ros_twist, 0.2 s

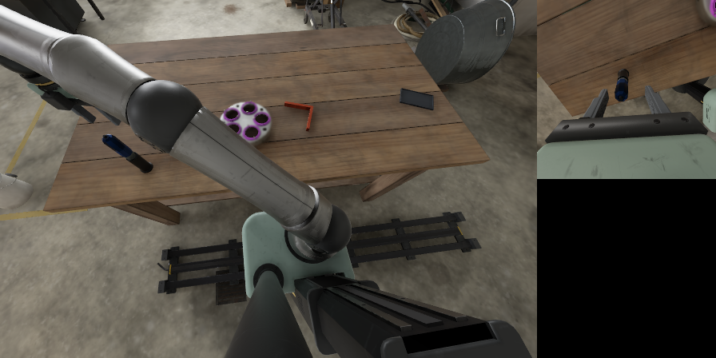R 404 554 242, 2 -1 -100, -25 -97 0, 66. Base. Camera -9 142 631, 40 -5 -91, -13 -99 0

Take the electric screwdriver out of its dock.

twist: {linear: {x: -0.065, y: 0.083, z: -0.003}, angular: {x: 0.00, y: 0.05, z: 0.48}}
gripper: {position: 0.066}
cmd_vel: {linear: {x: 0.000, y: 0.000}, angular: {z: 0.00}}
